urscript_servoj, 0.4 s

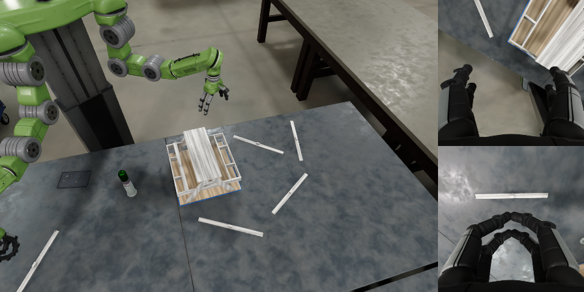R joints 48 17 53 39 127 138 -43, 431 -589 969, 1 -1 -100, -53 85 -1, 0, tips 18 -6 144, 18 6 144, -18 6 147, -18 -5 146. L joints 28 -11 91 37 69 -158 131, 460 399 1035, 0 0 -100, 0 -100 0, 126, tips 18 74 147, 18 -74 147, -18 -74 147, -18 74 147. Torso joints 757. Base. Camera 1148 -278 1909, -43 45 -78, 72 70 0
servoj([0.8432, 0.3030, 0.9178, 0.6743, 2.2246, 2.4141, -0.7460]) # right
rq_move(255) # right
set_thumb([0.018, -0.006, 0.144]) # right
set_index([0.018, 0.006, 0.144]) # right
set_middle([-0.018, 0.006, 0.147]) # right
set_ring([-0.018, -0.005, 0.146]) # right
servoj([0.4907, -0.1962, 1.5893, 0.6400, 1.2001, -2.7586, 2.2792]) # left
rq_move(0) # left
set_thumb([0.018, 0.074, 0.147]) # left
set_index([0.018, -0.074, 0.147]) # left
set_middle([-0.018, -0.074, 0.147]) # left
set_ring([-0.018, 0.074, 0.147]) # left
set_torso([0.757])
set_base([0.000, 0.000, 0.0000])

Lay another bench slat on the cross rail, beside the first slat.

servoj([0.8479, 0.3124, 0.7253, 0.7390, 2.3637, 2.2079, -0.6127]) # right
rq_move(190) # right
set_thumb([0.018, -0.024, 0.147]) # right
set_index([0.018, 0.024, 0.147]) # right
set_middle([-0.018, 0.024, 0.147]) # right
set_ring([-0.018, -0.024, 0.146]) # right
set_base([0.000, 0.000, 0.0002])
